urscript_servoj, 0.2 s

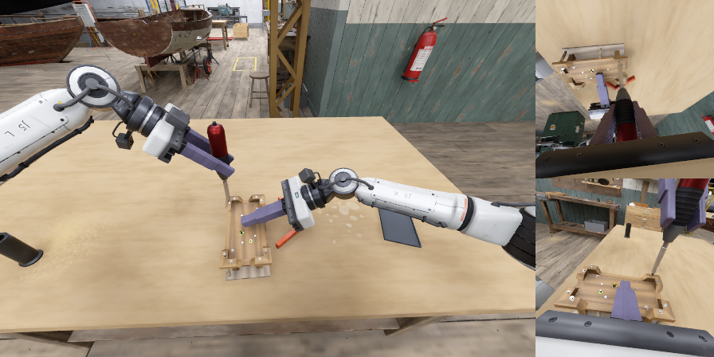R joints 65 40 -85 95 -53 39 -69, 446 42 847, -4 89 -46, 100 5 0, 0. L joints 78 47 -65 95 -70 69 142, 513 82 984, 10 -71 -70, 99 13 1, 36. Torso joints 298. Base. Camera 152 -3 1273, 73 -2 -68, -3 -100 0
servoj([1.1318, 0.6897, -1.4751, 1.6622, -0.9279, 0.6816, -1.2068]) # right
rq_move(255) # right
servoj([1.3586, 0.8207, -1.1385, 1.6634, -1.2221, 1.2105, 2.4774]) # left
rq_move(183) # left
set_torso([0.298])
set_base([0.000, 0.000, 0.0000])

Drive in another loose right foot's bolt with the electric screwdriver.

servoj([1.1338, 0.6869, -1.4857, 1.6584, -0.9376, 0.6821, -1.1998]) # right
servoj([1.3548, 0.8219, -1.1396, 1.6649, -1.2235, 1.2068, 2.4760]) # left
rq_move(255) # left
set_base([0.000, 0.000, 0.0004])
